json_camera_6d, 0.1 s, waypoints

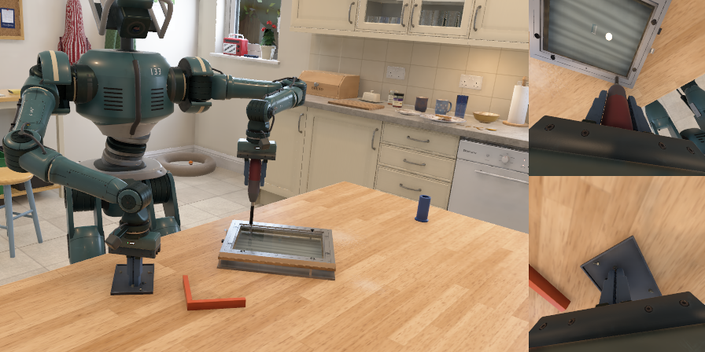R -309 249 1223, -7 96 28, -99 -10 9, 2. L -29 16 1504, -8 96 27, -100 -7 -3, 35. Base. Camera 614, 7 -96 -28
{"right": {"position": [-0.309, 0.249, 1.223], "rotation": [-0.110, 0.271, -0.956, -0.991, -0.101, 0.085], "gripper": 0.002}, "left": {"position": [-0.029, 0.016, 1.504], "rotation": [0.011, 0.276, -0.961, -0.997, -0.072, -0.032], "gripper": 0.035}, "base": [0.000, 0.000, 0.000]}

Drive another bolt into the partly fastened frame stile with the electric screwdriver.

{"right": {"position": [-0.310, 0.249, 1.223], "rotation": [-0.105, 0.269, -0.957, -0.992, -0.097, 0.082], "gripper": 0.000}, "left": {"position": [-0.030, 0.019, 1.505], "rotation": [0.011, 0.276, -0.961, -0.997, -0.073, -0.032], "gripper": 0.001}, "base": [0.000, 0.000, 0.000]}
